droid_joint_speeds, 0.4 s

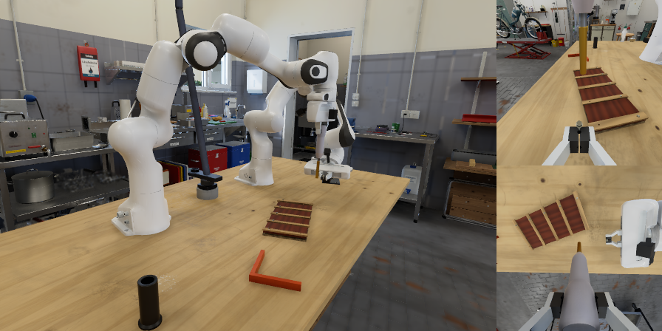R joints 19 23 39 91 -17 72 62, 471 147 340, 2 -3 -100, 1 100 -3, 34. L joints -77 41 65 149 66 42 22, 462 240 128, 16 -95 -26, -99 -16 -3, 2. Camera 904 -930 464, -57 79 -23, 81 59 2

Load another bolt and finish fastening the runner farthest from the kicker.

[0.06, 0.09, -0.01, -0.15, -0.02, 0.02, 0.02, 0.69, 0.29, 0.37, -0.04, -0.15, 0.22, -0.11, -0.19, 1.00]
